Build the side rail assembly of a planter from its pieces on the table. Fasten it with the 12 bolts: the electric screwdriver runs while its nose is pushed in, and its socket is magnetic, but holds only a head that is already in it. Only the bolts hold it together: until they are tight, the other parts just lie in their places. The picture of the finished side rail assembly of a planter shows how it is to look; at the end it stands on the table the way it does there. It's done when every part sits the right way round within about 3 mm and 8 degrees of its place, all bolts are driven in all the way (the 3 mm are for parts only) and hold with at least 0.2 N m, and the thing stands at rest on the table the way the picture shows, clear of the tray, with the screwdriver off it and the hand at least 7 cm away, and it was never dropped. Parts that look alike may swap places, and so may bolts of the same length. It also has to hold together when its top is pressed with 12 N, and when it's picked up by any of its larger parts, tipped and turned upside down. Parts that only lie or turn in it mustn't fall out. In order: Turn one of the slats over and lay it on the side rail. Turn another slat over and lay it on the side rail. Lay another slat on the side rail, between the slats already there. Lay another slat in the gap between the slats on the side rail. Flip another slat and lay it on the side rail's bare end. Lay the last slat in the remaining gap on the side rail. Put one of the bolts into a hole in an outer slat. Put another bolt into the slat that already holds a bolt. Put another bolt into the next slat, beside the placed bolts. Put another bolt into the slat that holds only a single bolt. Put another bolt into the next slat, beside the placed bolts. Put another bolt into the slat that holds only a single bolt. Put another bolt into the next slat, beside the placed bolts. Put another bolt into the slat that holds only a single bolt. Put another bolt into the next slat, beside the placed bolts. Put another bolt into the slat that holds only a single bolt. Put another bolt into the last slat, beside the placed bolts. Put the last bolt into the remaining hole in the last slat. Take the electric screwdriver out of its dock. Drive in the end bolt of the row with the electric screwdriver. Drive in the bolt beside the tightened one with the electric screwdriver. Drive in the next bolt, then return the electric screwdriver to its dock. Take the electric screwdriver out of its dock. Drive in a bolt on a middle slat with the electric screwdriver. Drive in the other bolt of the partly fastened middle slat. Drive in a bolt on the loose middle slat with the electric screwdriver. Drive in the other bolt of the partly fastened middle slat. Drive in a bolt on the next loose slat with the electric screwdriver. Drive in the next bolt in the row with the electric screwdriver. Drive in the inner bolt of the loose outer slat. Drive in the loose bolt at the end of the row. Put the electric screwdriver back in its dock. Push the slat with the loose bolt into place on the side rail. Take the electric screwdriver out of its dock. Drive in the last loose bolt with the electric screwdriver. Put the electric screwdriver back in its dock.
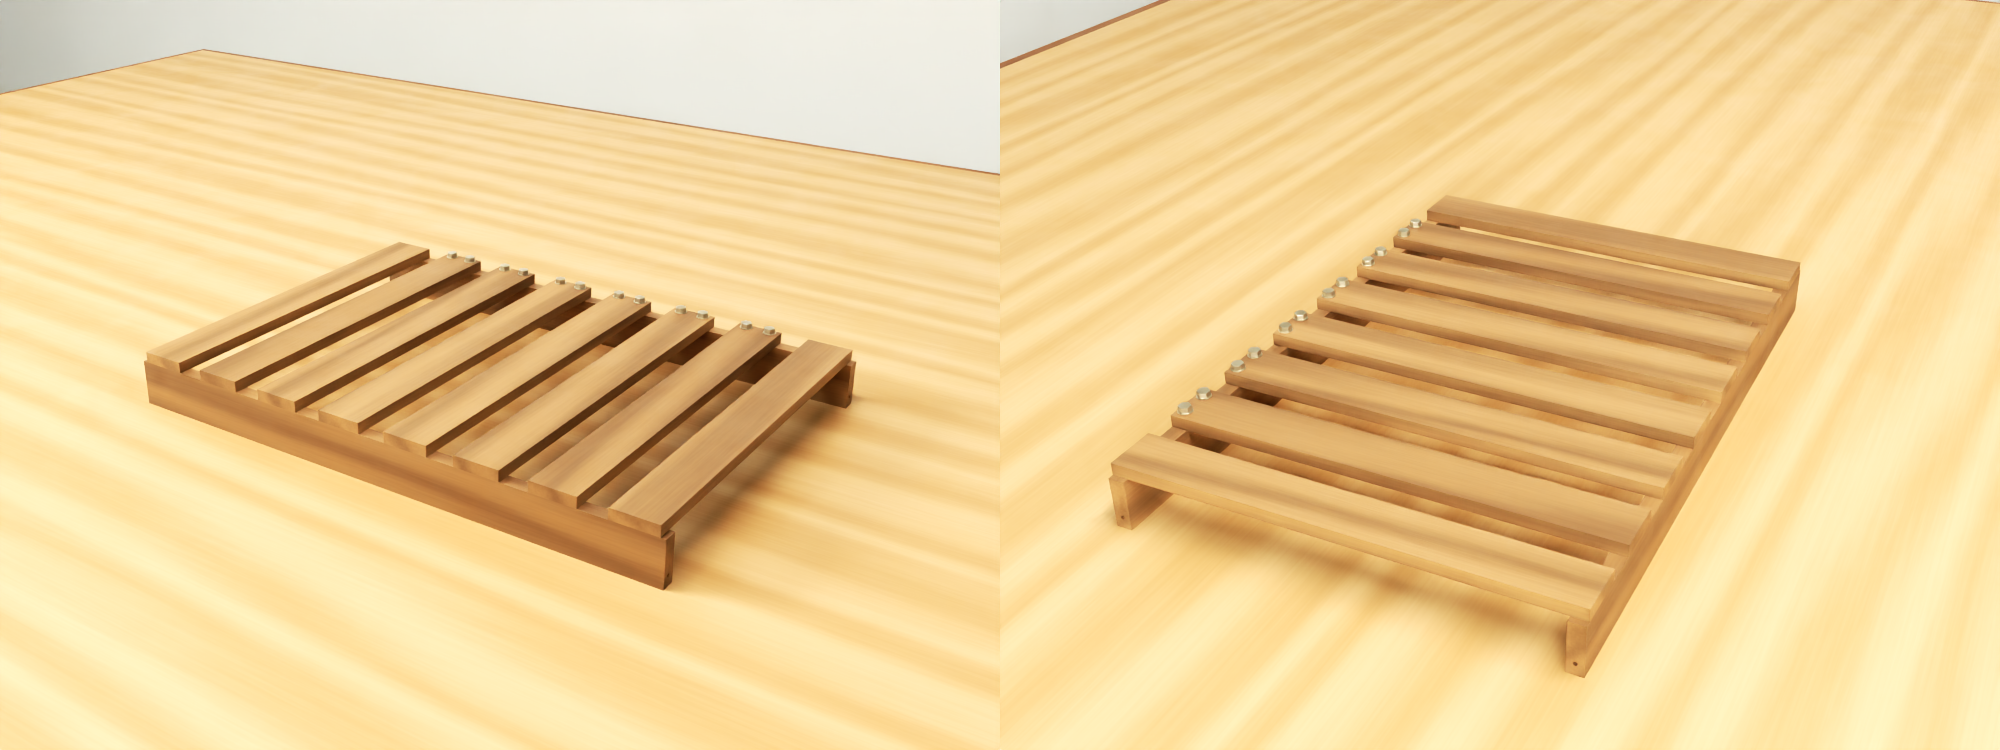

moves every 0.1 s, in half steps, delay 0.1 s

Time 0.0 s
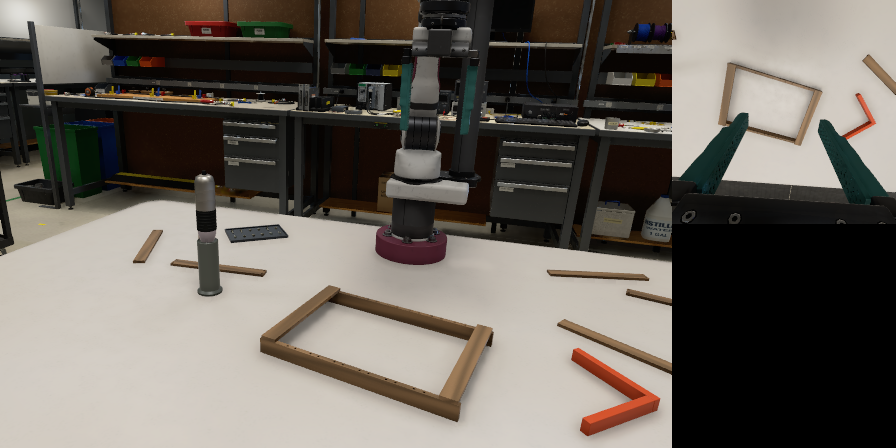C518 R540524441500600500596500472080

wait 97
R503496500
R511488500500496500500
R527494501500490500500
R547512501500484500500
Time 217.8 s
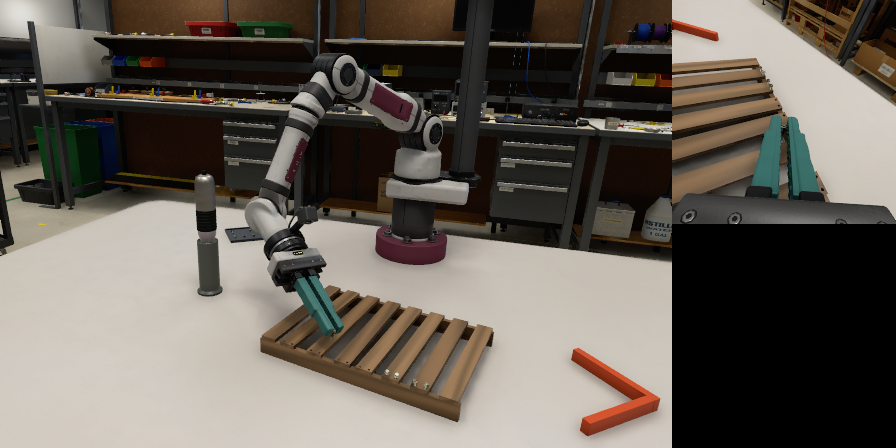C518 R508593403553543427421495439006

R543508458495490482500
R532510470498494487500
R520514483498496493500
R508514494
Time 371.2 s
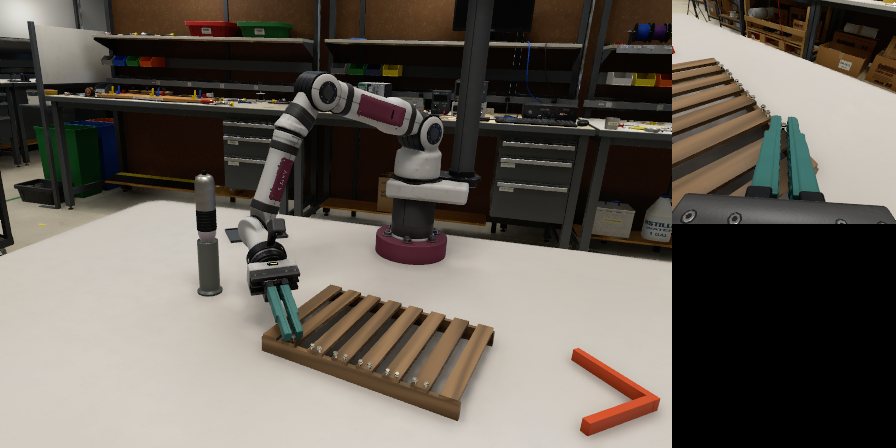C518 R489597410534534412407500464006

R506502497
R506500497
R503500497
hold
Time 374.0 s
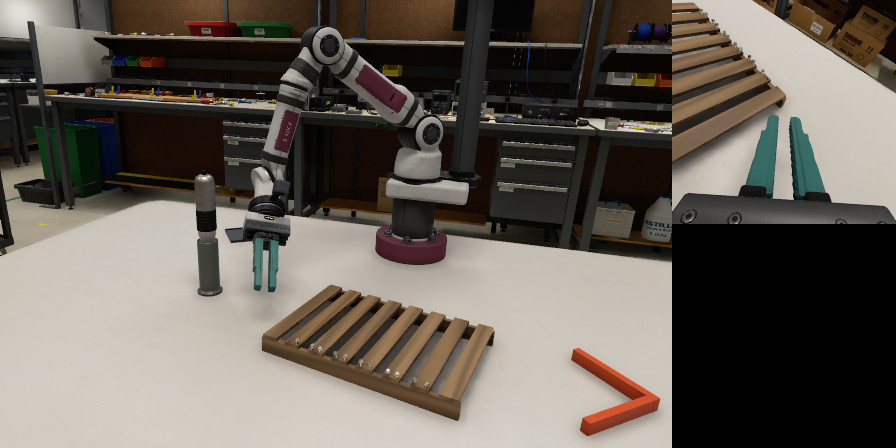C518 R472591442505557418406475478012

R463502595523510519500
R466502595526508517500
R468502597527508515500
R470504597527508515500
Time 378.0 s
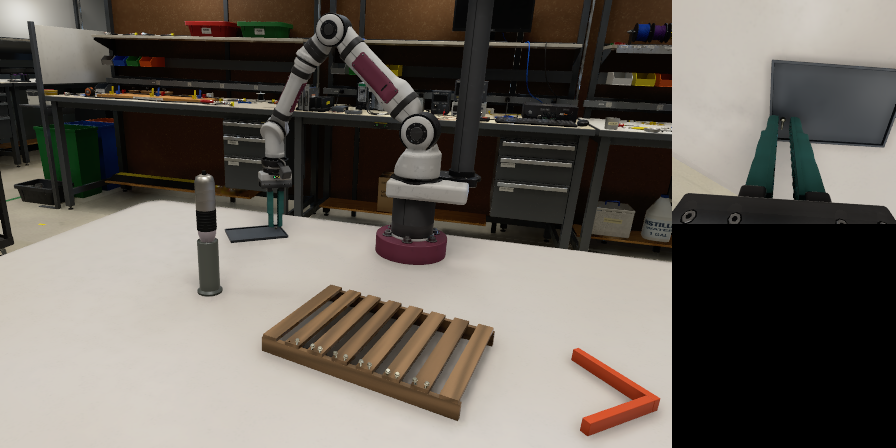C518 R464606563500600500406500466012

R496502496
R494500497
R493500499
R494500497
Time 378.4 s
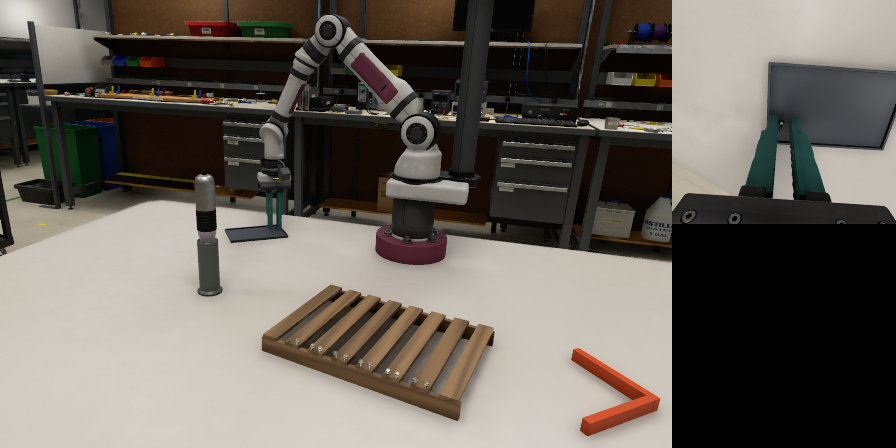C518 R464606562500600500406500466012

hold
hold
R499500501
hold
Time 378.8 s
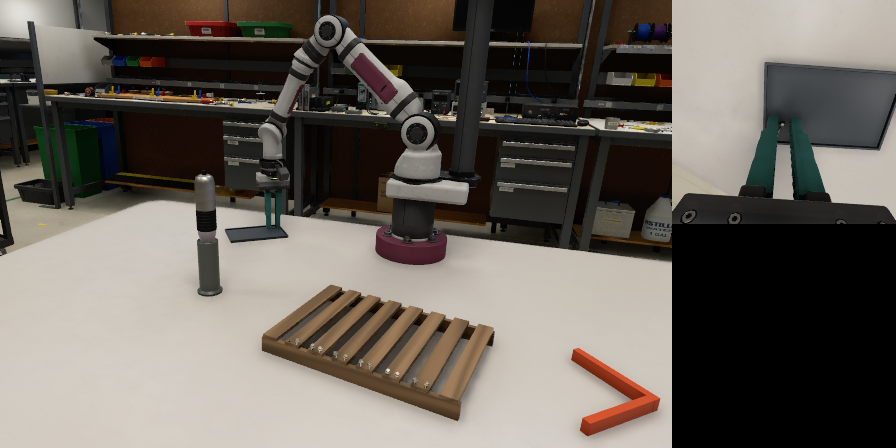C518 R463606562500600500406500466012

hold
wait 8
R501494501
R504490501
R503494500503506500500
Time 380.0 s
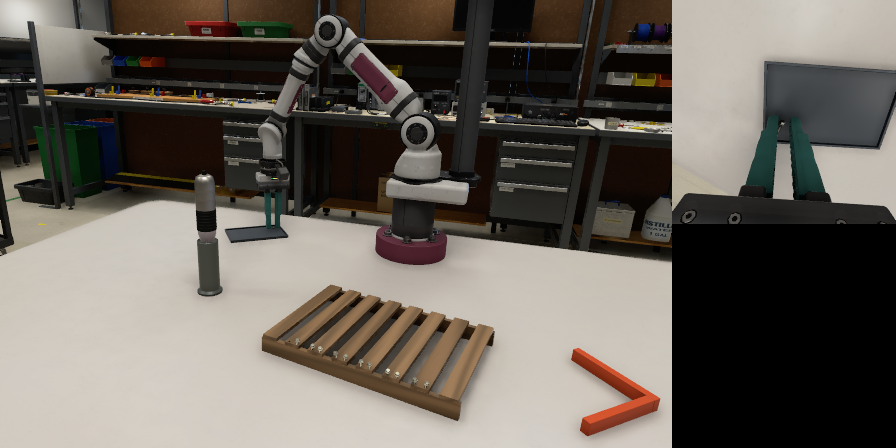C518 R463605562500600500406500466012

R500498500507514501500
R500498500511522503500
R501500499513526504500
R501500499511524503500
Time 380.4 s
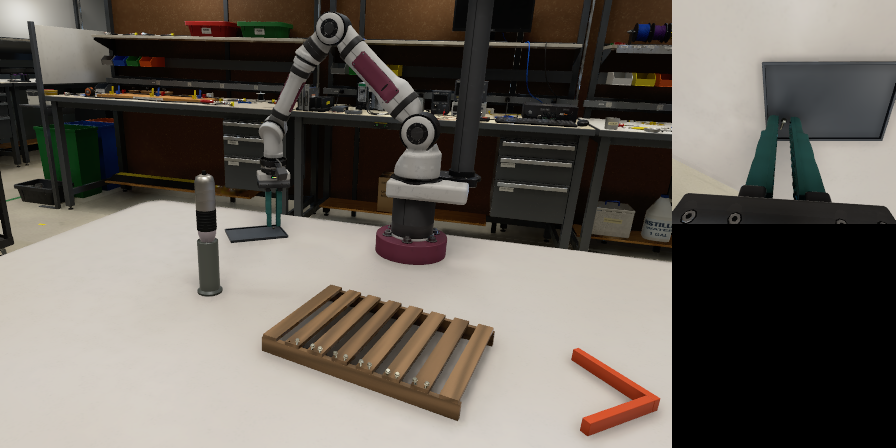C518 R463604562499600506403500478012

R500500500510518501500
R499500499504510501500
R500500500501504501500
hold
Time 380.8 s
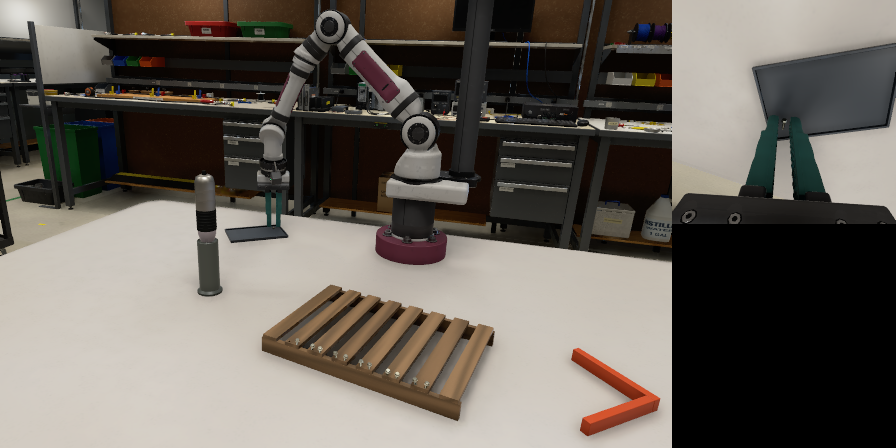C518 R463604562498599512401500489012

hold
hold
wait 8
R499504499
R500508497
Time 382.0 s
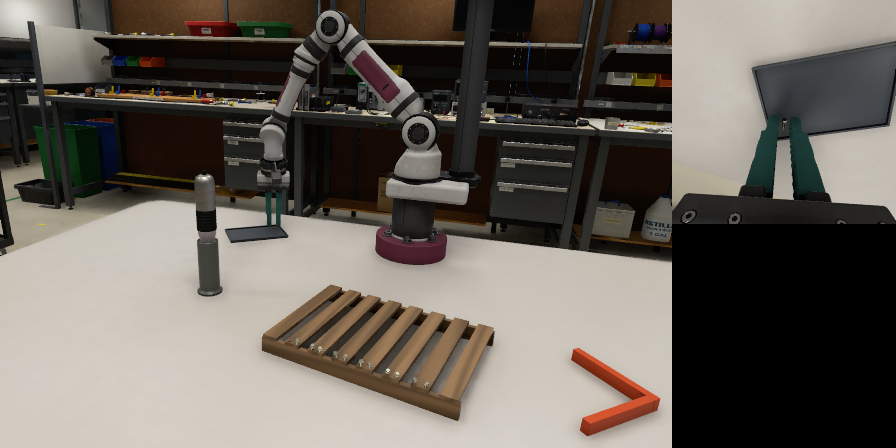C518 R463604562498599512401499489012

R501510499
R501510501
hold
R500502500
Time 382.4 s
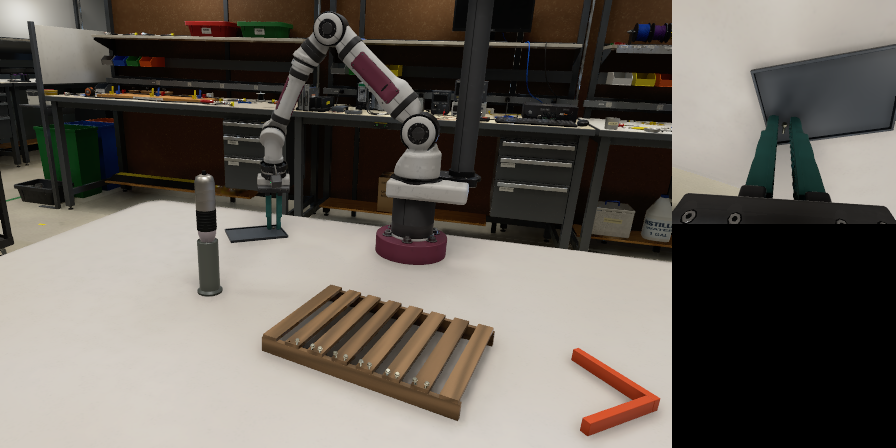C518 R464607562498599512401500489012

R500500500500500500497
R500500500500500500497
R500500500500500500505
R500500500500500500505
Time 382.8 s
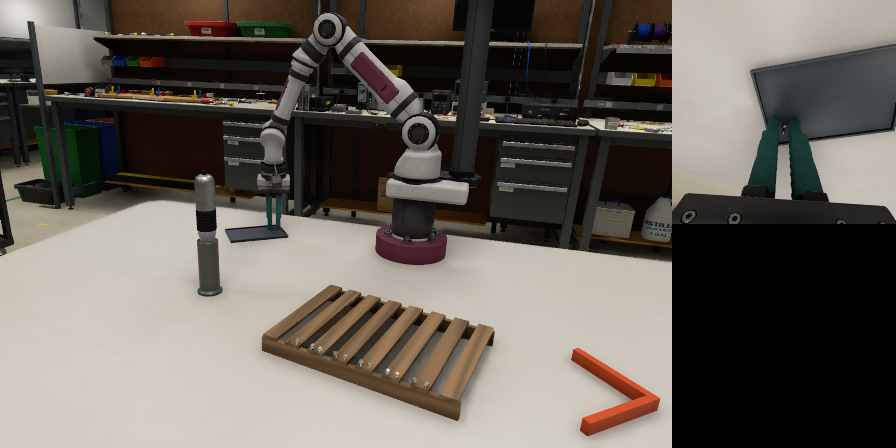C518 R464607562498599512401500489007

R500500500500500500505
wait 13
R499496499
R499482496
R495470482497500503500
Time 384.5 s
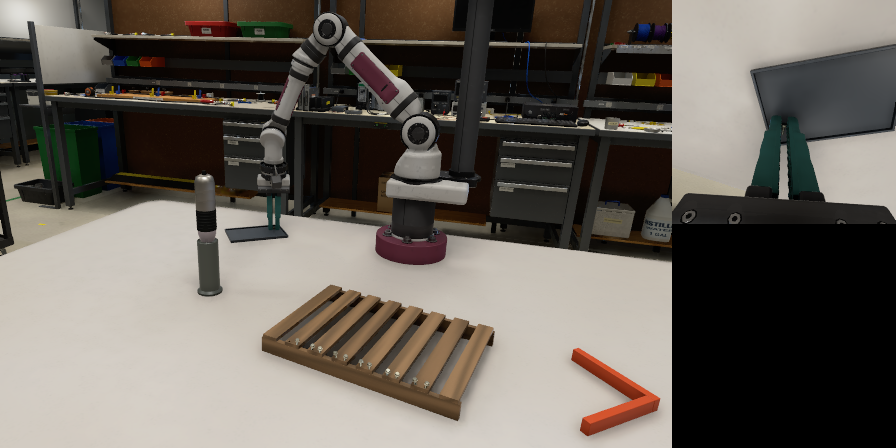C518 R463606561498599512401500489006

R492466456493498510500
R488466432489496517500
R480472414485496521500
R480478406481496520500
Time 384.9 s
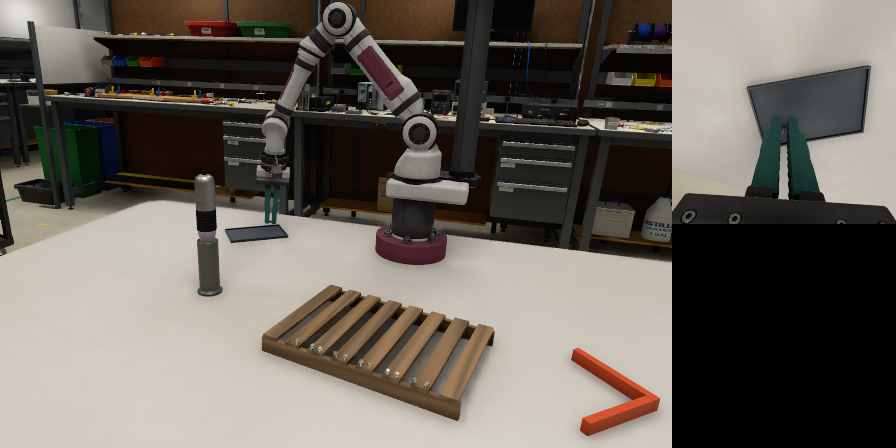C518 R461598550488599507401489488006

R483482408479496519500
R486486417479496516500
R490490427480498512500
R493492429482498510500
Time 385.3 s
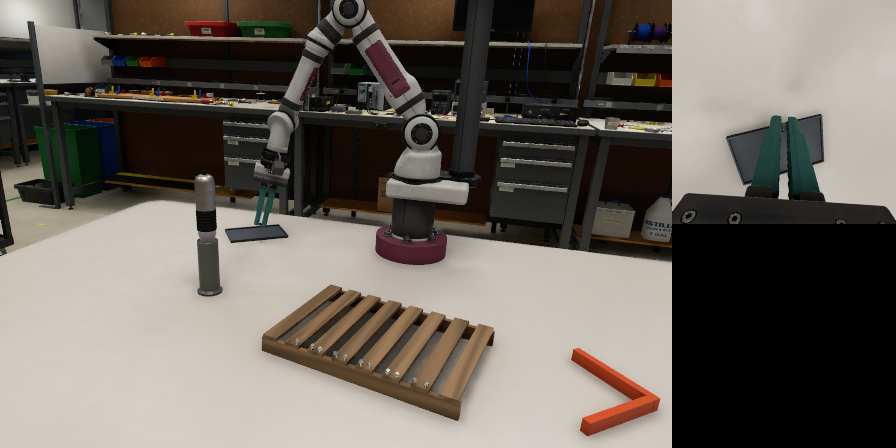C518 R458595531476597493404475488006

R495492431482496510500
R496492429480496509500
R499492418478496509500
R500492408475494509500
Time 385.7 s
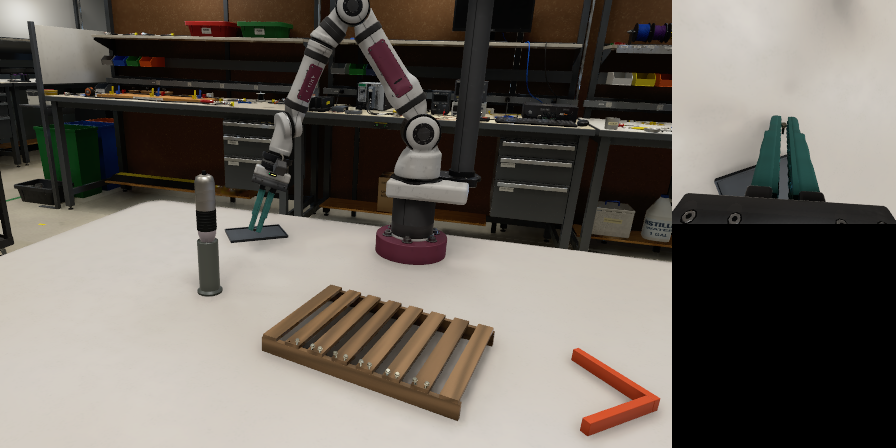C518 R457593513469593478406466490006

R501490404472494506500
R504490401469494503500
R508492399469492503500
R514494399469492500500
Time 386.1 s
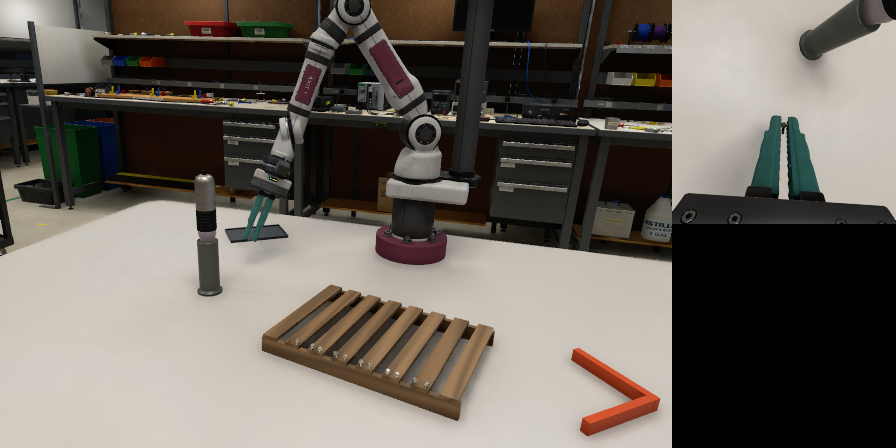C518 R458592494467586461408462493006

R517494399469492498500
R518494401469492495500
R520492402467490493500
R521492403469490492500
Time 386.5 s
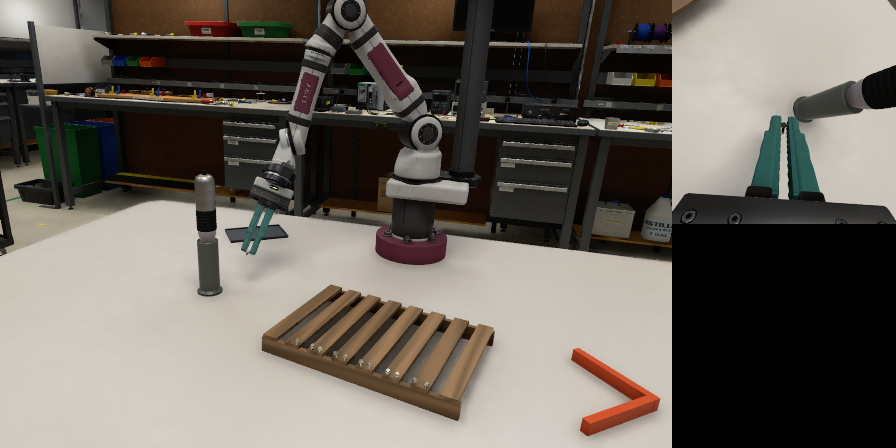C518 R462591472472576442407463496006

R524496403469490489500
R528498405470488488500
R533498406473488485500
R537500408473488482500
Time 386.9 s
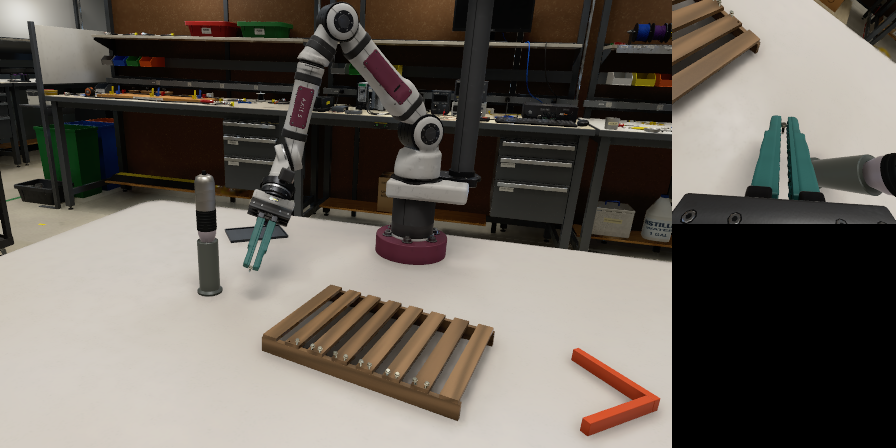C518 R467590451483564425405470496006

R540502407471486481500
R544502406473486479500
R547504409476486479500
R547508417478486479500
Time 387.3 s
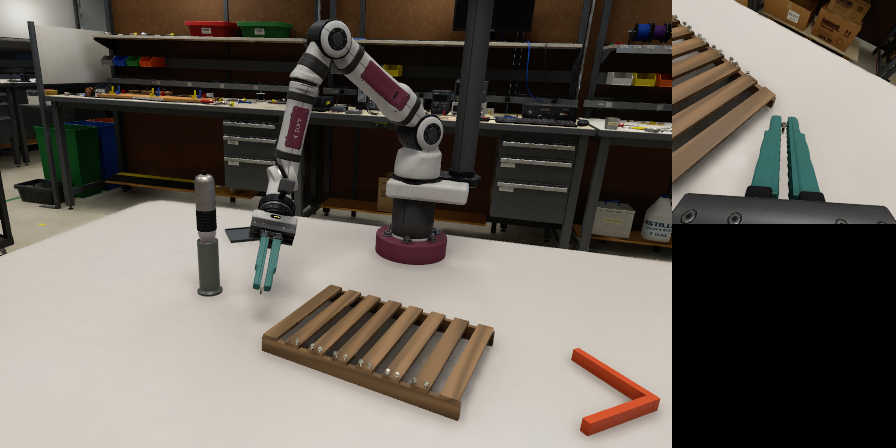C518 R476590430499550414402483491006

R543510427481486479500
R537510439484488482500
R530514451487490485500
R519516466491494489500
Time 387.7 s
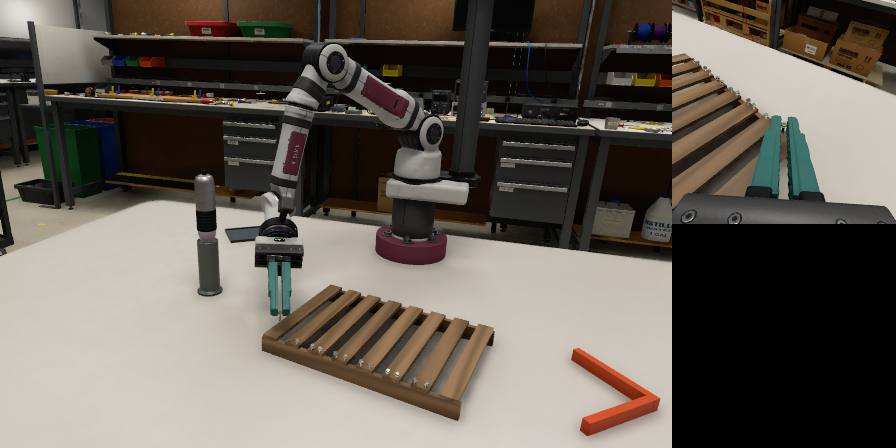C518 R485593415514538409402496483006

R512516481496496493500
R507514493
R501510499
hold
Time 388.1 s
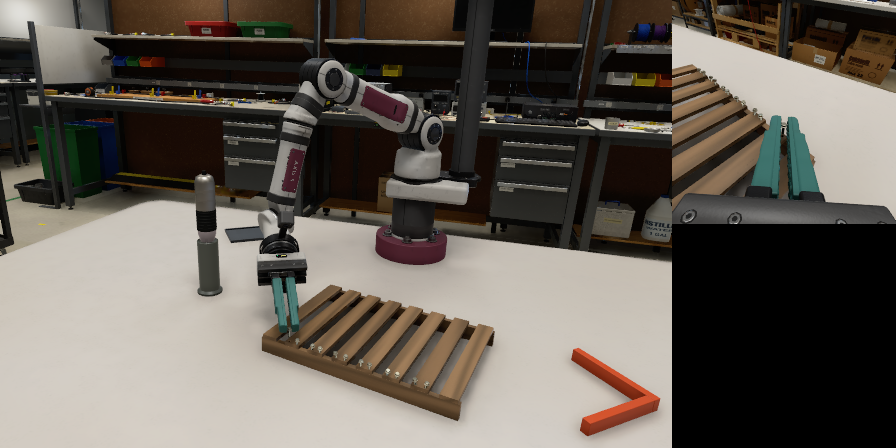C518 R488596412518535408402500480006

R500500500
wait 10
R500502500
R500506497
R501508499
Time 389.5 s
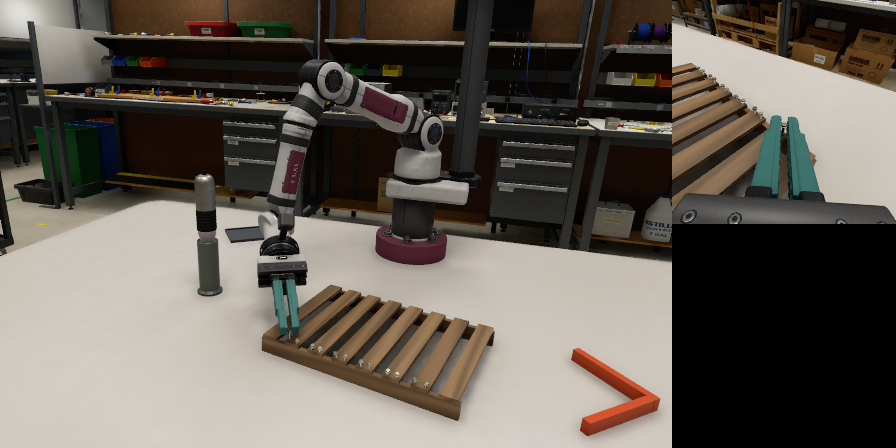C518 R488596411518535408402500480006

hold
R500502500
R500502500
hold
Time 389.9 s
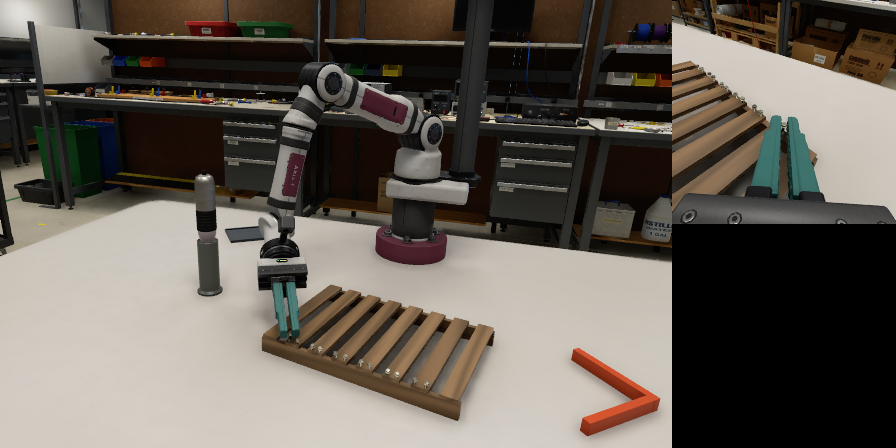C518 R488597411518535408402500480006

hold
hold
hold
hold
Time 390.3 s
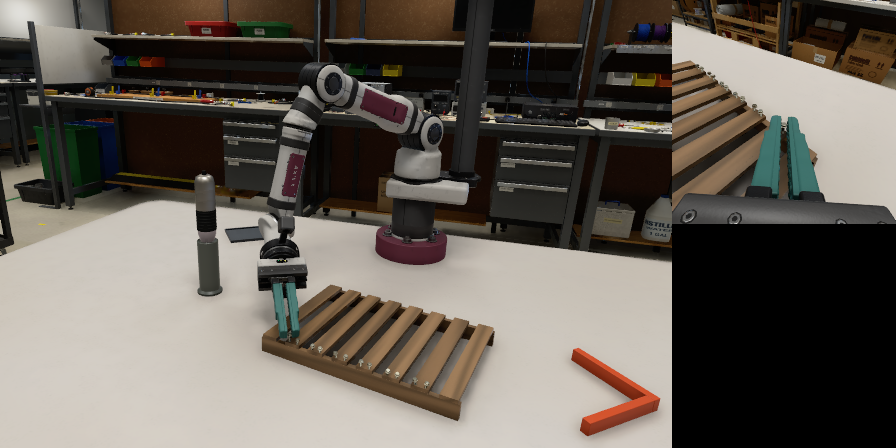C518 R488597411518535408402500480006

hold
hold
hold
hold
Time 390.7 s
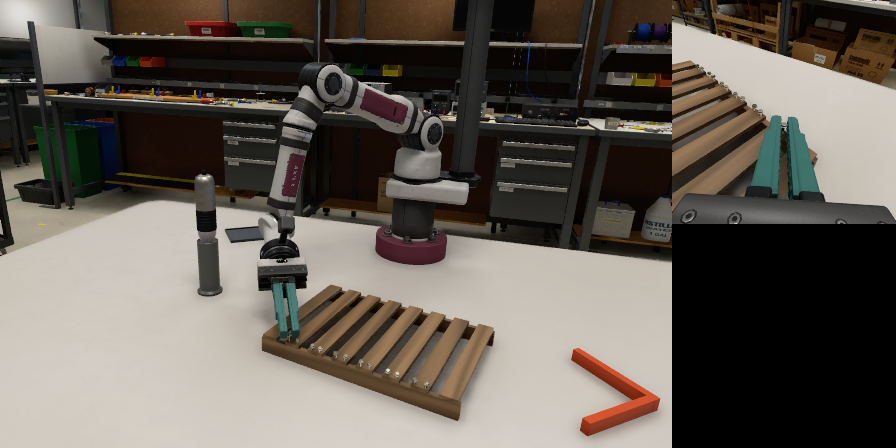C518 R488597411518535408402500480006

hold
hold
hold
hold
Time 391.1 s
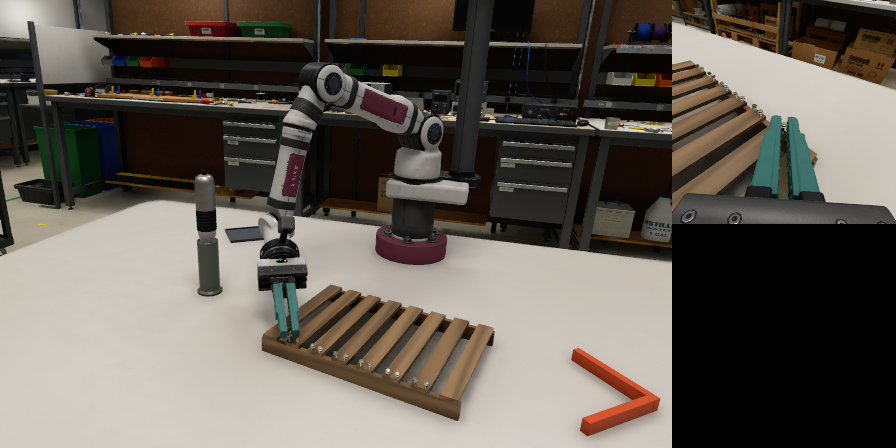C518 R488597411518535408402500480006

hold
hold
hold
hold
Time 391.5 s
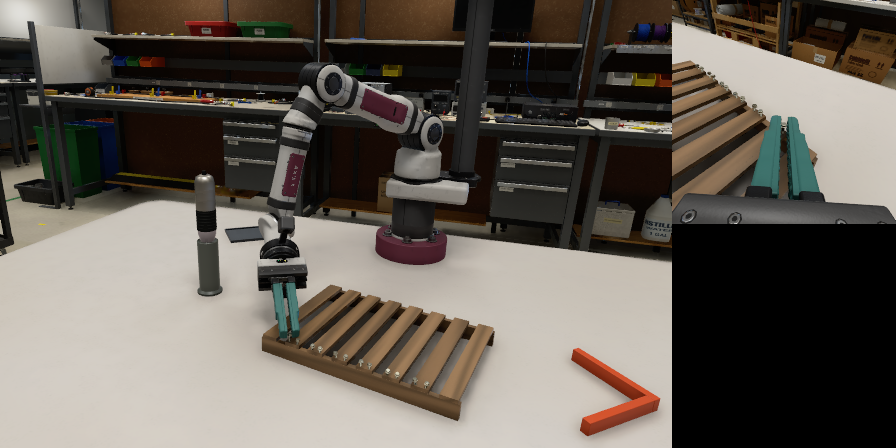C518 R488597411518535408402500480006

hold
hold
hold
hold
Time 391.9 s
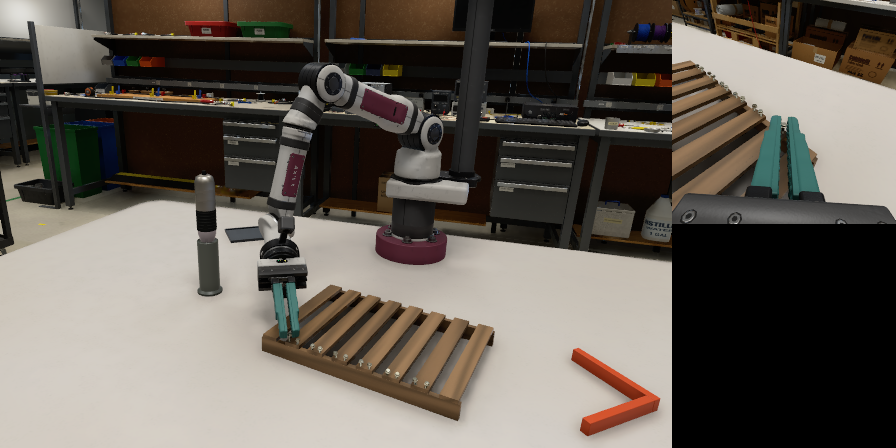C518 R488597411518535408402500480006

hold
hold
hold
hold
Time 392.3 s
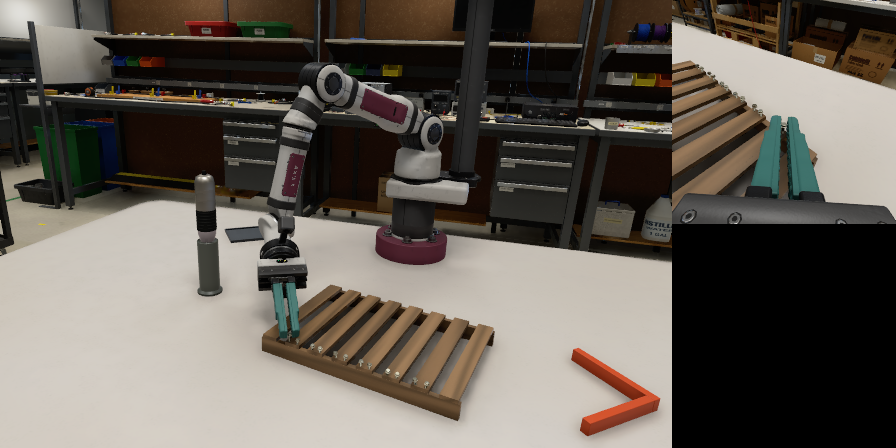C518 R488597411518535408402500480006

hold
hold
hold
hold
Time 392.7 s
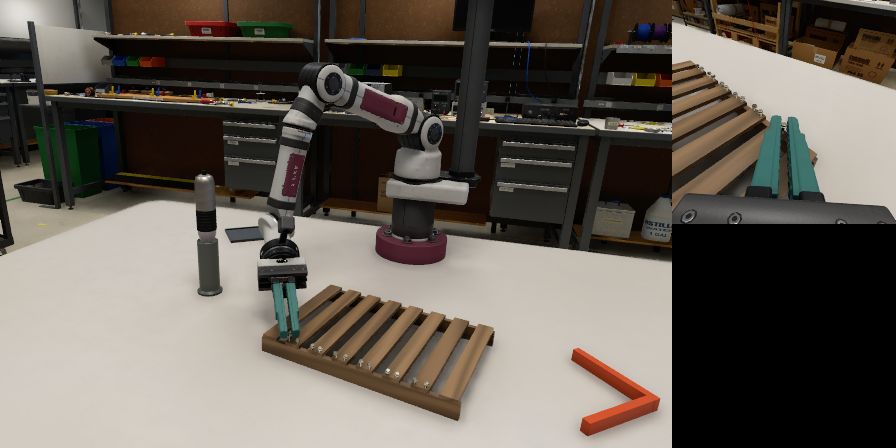C518 R488597411518535408402500480006

hold
hold
hold
hold
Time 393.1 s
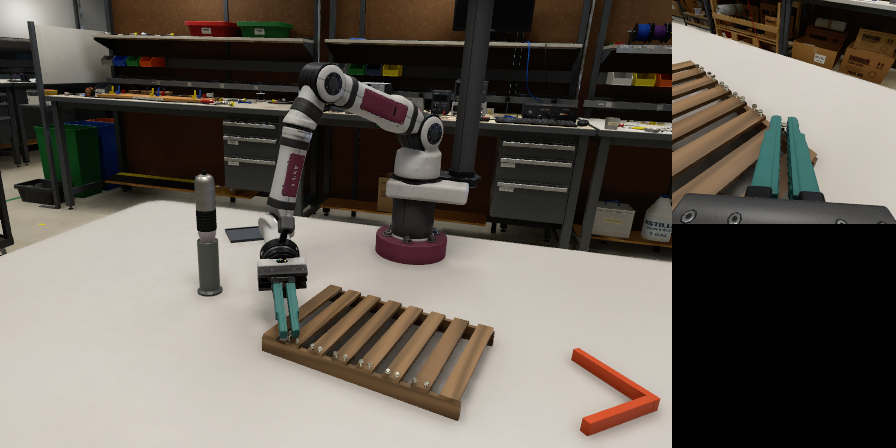C518 R488597411518535408402500480006

hold
hold
hold
hold
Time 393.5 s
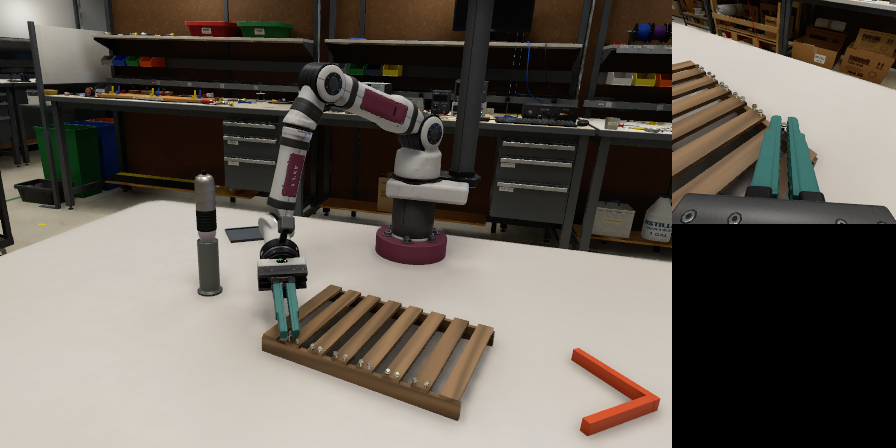C518 R488597411518535408402500480006

hold
hold
hold
hold
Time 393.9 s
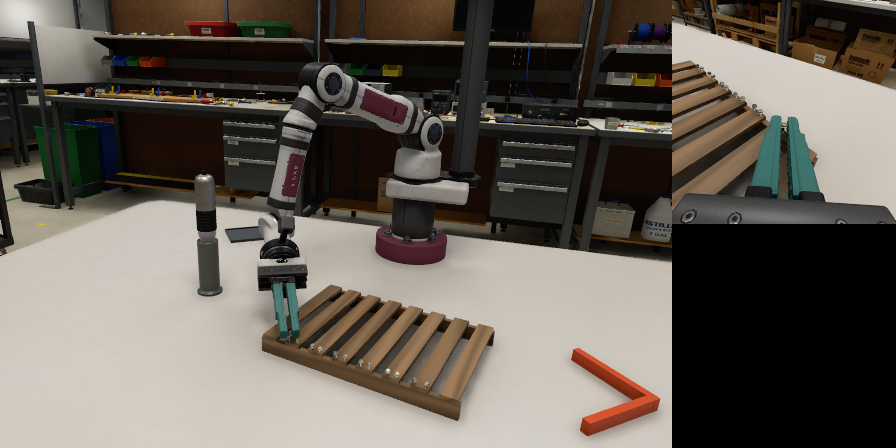C518 R488597411518535408402500480006

hold
hold
hold
hold
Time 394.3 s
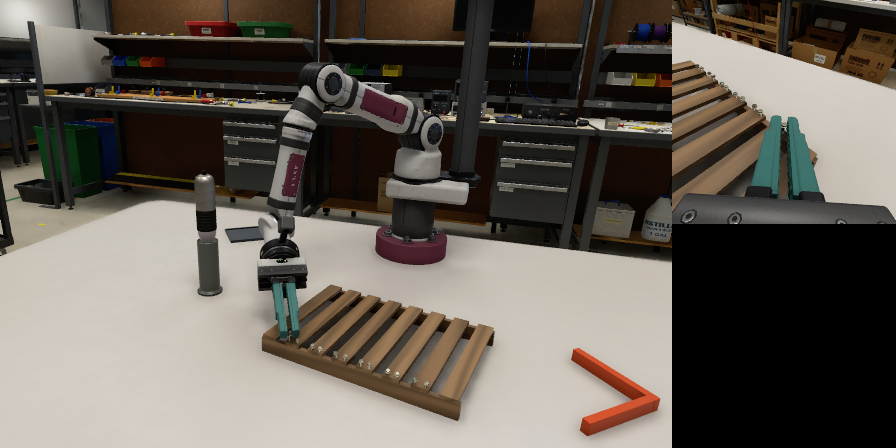C518 R488597411518535408402500480006

hold
hold
hold
hold
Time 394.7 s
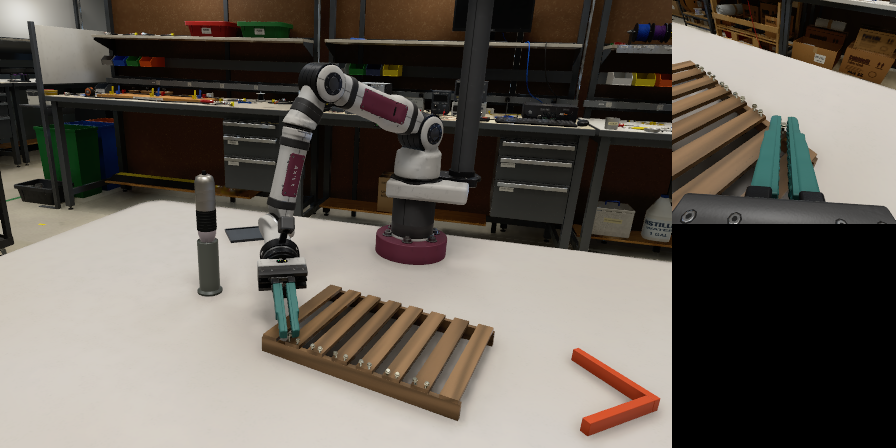C518 R488597411518535408402500480006

hold
hold
hold
hold
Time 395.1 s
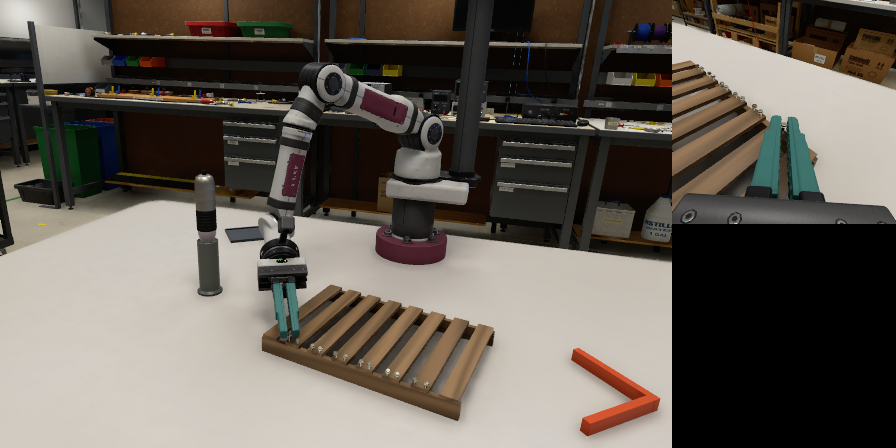C518 R488597411518535408402500480006

hold
hold
hold
hold
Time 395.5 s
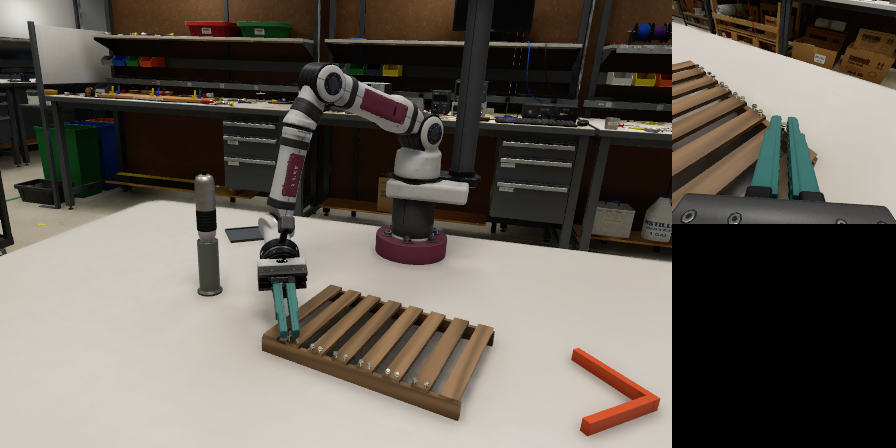C518 R488597411518535408402500480006

hold
R500502500
R499504499
R497506500500500500515
